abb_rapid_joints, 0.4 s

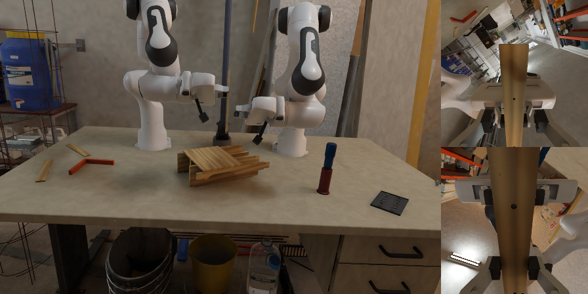R joints 32 0 -12 136 105 76 13, 503 -12 368, 0 100 0, -87 0 -50, 30. L joints 36 11 -21 133 106 84 -173, 536 37 310, 2 -100 2, 86 3 50, 46. Camera 1473 -35 515, -94 2 -33, 0 100 5
T_ROB_R: MoveAbsJ [32.4,-0.1,-12.1,135.8,104.9,75.9,12.6], vmax, fine, tool0;
T_ROB_R: g_MoveTo 30.4;
T_ROB_L: MoveAbsJ [36.1,10.6,-21.4,132.7,105.9,83.8,-173.2], vmax, fine, tool0;
T_ROB_L: g_MoveTo 46.4;

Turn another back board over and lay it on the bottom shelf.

T_ROB_R: g_MoveTo 1.2;
T_ROB_L: MoveAbsJ [37.4,10.8,-19.8,131.7,108.0,81.7,-172.9], vmax, fine, tool0;
